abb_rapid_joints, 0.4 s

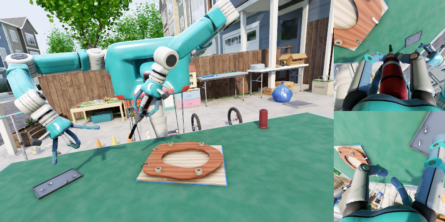R joints 63 76 -86 99 -60 51 3, 418 -309 129, -6 49 -87, -97 -25 -8, 13, tips 0 -13 111, 96 0 109, 0 13 111, -94 0 111. L joints 104 30 -105 95 -53 34 44, 408 -58 224, -10 -51 -85, 95 -30 7, 28, tips 0 23 122, 17 0 122, 0 -17 123, -24 0 122. Torso joints 487. Base. Camera 1055 -23 382, -96 8 -25, 12 99 -12
T_ROB_R: MoveAbsJ [63.5,76.2,-85.9,99.2,-59.6,51.4,3.0], vmax, fine, tool0;
T_ROB_R: g_MoveTo 13.4;
T_ROB_R: Set_thumb [0.0,-13.5,111.4];
T_ROB_R: Set_index [96.1,0.0,108.5];
T_ROB_R: Set_middle [0.0,13.3,111.1];
T_ROB_R: Set_ring [-93.9,0.0,110.6];
T_ROB_L: MoveAbsJ [103.9,29.9,-104.8,94.7,-52.7,33.5,43.9], vmax, fine, tool0;
T_ROB_L: g_MoveTo 27.5;
T_ROB_L: Set_thumb [0.0,23.5,122.0];
T_ROB_L: Set_index [17.3,0.0,122.3];
T_ROB_L: Set_middle [0.0,-17.5,122.5];
T_ROB_L: Set_ring [-23.9,0.0,121.7];
Set_torso [486.9];
Set_base [0.0,0.0,0.0];

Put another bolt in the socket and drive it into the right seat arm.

T_ROB_R: MoveAbsJ [65.4,76.7,-89.9,95.4,-69.5,53.7,-1.7], vmax, fine, tool0;
T_ROB_R: g_MoveTo 11.0;
T_ROB_R: Set_thumb [0.0,-12.0,110.3];
T_ROB_R: Set_index [96.5,0.0,108.1];
T_ROB_R: Set_middle [0.0,11.7,110.0];
T_ROB_R: Set_ring [-96.6,0.0,107.9];
T_ROB_L: MoveAbsJ [107.1,27.8,-105.4,100.5,-65.7,39.6,21.8], vmax, fine, tool0;
T_ROB_L: g_MoveTo 13.0;
T_ROB_L: Set_thumb [0.0,-5.5,104.0];
T_ROB_L: Set_index [-17.7,5.0,96.2];
T_ROB_L: Set_middle [-1.0,17.6,95.5];
T_ROB_L: Set_ring [17.1,4.0,88.7];
Set_torso [491.2];
Set_base [-0.1,0.0,0.0];
